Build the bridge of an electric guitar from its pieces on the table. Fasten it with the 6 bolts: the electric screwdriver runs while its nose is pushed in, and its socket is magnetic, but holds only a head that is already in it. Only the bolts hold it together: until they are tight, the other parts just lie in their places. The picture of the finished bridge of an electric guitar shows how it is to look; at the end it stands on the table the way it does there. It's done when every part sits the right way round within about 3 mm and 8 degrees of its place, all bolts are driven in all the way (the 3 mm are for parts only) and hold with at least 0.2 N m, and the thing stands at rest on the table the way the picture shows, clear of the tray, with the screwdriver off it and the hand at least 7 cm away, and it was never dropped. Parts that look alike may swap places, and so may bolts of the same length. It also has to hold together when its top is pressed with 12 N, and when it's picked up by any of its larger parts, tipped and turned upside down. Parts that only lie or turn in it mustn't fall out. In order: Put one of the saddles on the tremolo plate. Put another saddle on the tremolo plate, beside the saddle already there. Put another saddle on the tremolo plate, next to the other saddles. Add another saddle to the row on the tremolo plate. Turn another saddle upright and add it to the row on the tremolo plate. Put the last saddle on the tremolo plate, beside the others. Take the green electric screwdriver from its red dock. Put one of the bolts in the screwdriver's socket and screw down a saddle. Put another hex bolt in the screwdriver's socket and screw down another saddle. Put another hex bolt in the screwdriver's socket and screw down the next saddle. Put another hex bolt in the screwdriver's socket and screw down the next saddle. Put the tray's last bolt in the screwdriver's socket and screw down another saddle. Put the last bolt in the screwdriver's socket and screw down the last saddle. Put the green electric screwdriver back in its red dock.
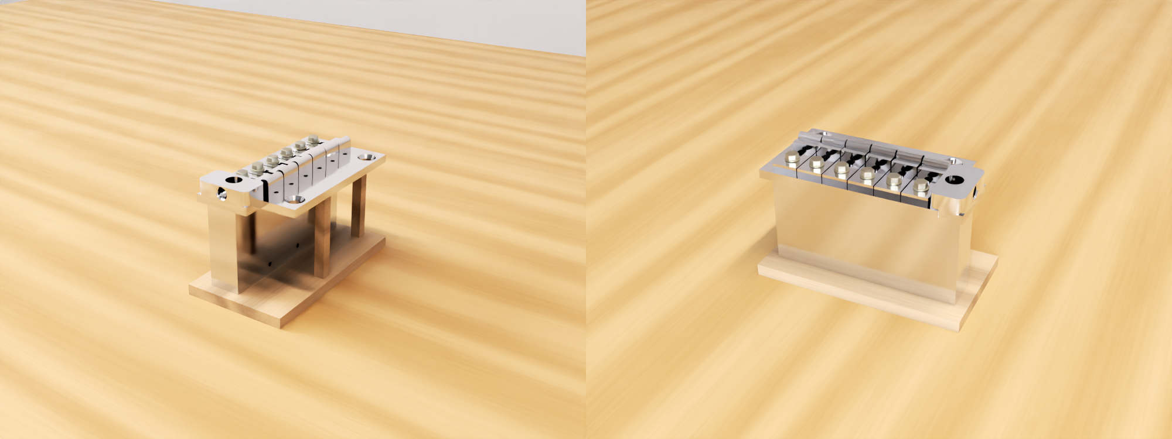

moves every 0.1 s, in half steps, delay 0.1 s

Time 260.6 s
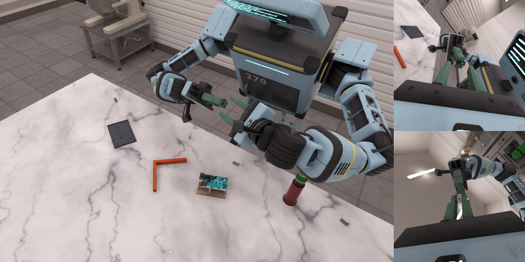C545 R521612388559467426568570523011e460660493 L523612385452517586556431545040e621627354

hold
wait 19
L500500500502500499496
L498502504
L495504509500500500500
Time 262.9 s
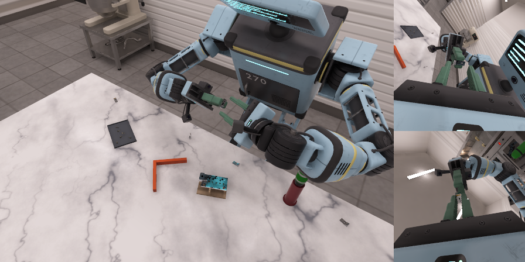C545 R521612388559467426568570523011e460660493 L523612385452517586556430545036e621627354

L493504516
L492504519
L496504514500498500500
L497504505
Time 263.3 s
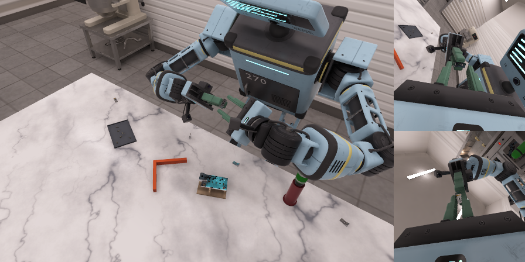C545 R521612388559467426568570523011e460660493 L522613388452517586556430545036e621627355

L498502501
hold
L500500500500500500464
hold
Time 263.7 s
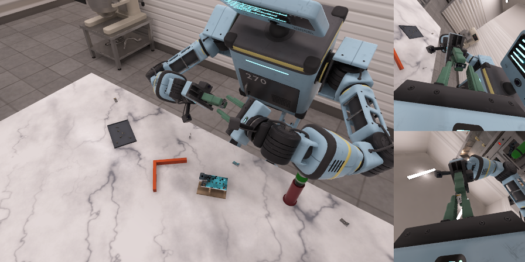C545 R521612388559467426568570523011e460660493 L522613389451517585555430546036e621628355

hold
L500500500
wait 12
R500500500500500500514
R500500500498500501512
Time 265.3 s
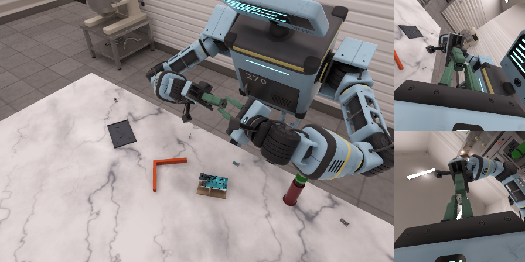C545 R521612388559467426568570524011e460660493 L522613389451517586555430546027e621628355

hold
hold
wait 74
R498500501 L503498497
R495502504 L503498495
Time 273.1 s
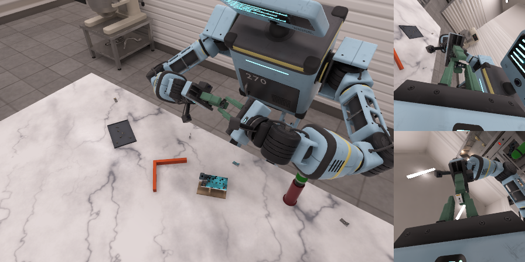C545 R521612388559467427567570523023e461661493 L522613389451517585555430546027e621628355

R490504510502500499500 L504498489
R486506517504500499500e489494525 L506502485497500500500
R479514528513496494500 L506516482489500493500
R471522537524492488500 L502536480479500487500
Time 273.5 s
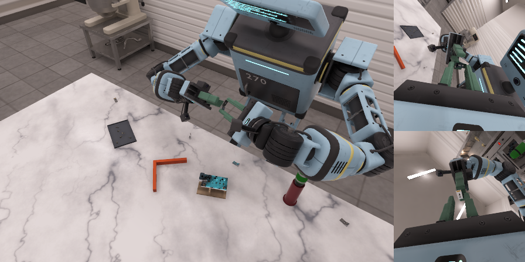C545 R519613390559468426568569524023e460661496 L523613386451518585555431546027e621628354

R456528544537490482500 L496562483468500480500
R447530549551488476500e468438584 L492584484457500473500
R440534552557490471500 L489598480451498468500
R436540555560492469500 L489602478448498468500
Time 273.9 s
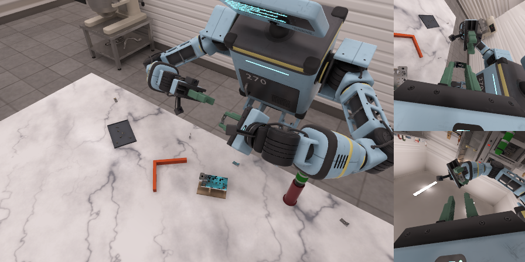C545 R510618399561480423573551545023e454653511 L522626383455543578546435561027e620622354

R435544556563494469500e493448583 L491604479446498466500e468460505
R435544556563496469500 L489602480446498466500
R438542556563500469500 L489600483445498468500
R440540557561504470500 L490600482446496469500
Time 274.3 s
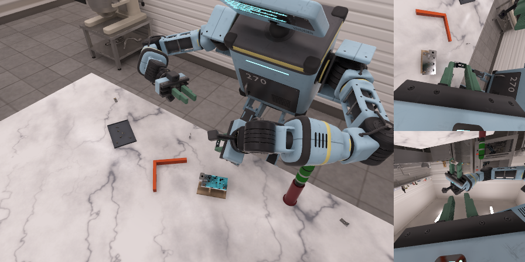C545 R497627411562502422578507562023e452640529 L520648378470579554531455584027e613615356

R438540556561508470500 L492598481447496471500
R436542558561512470500 L493596482450498471500
R436540558561516470500 L491586486456498474500e438490528
R438542556561518470500 L491574489466498481500
